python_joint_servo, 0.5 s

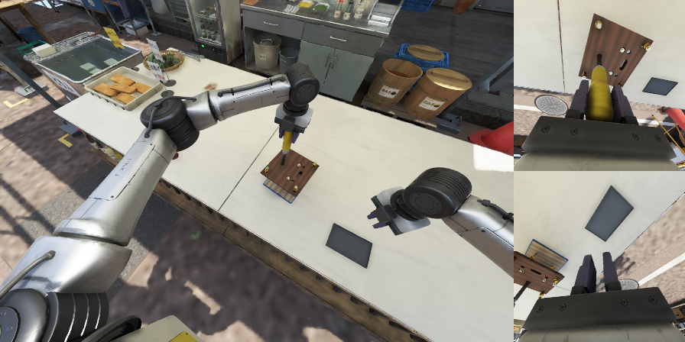R joints 86 43 -87 108 87 -91 110, 502 -184 229, 0 0 -100, -70 -71 0, 15. L joints 86 26 -78 76 84 -99 50, 621 144 277, 0 0 -100, 1 -100 0, 34. Torso joints 318. Base. Head 30 58. Camera 220 35 693, 46 27 -85, 50 -87 0
right.servo_j([1.507, 0.747, -1.525, 1.881, 1.526, -1.587, 1.916])
right.gripper.move(0.015)
left.servo_j([1.509, 0.448, -1.363, 1.331, 1.475, -1.733, 0.872])
left.gripper.move(0.034)
torso.move(0.318)
base.move(0.000, 0.000, 0.000)
head.move(0.525, 1.012)

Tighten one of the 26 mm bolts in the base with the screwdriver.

right.servo_j([1.507, 0.748, -1.525, 1.884, 1.527, -1.588, 1.918])
left.servo_j([1.497, 0.451, -1.367, 1.337, 1.469, -1.724, 0.874])
left.gripper.move(0.000)
